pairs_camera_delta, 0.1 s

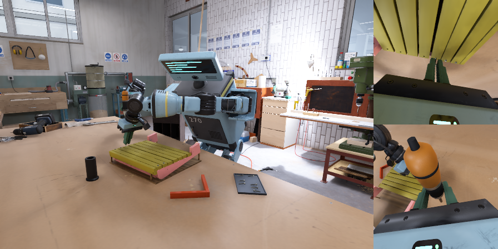R -335 -87 1166, -17 73 -67, -98 -5 20, 35. L -289 81 1026, -32 84 43, -64 14 -75, 6. Base. Camera 1153, 0 -98 -22

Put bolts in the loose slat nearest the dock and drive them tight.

R: position x=+0 y=-1 z=+0 rotation rx=-0.1 ry=+0.0 rz=+0.0 grip=-35 | L: position x=+0 y=+2 z=+1 grip=-6
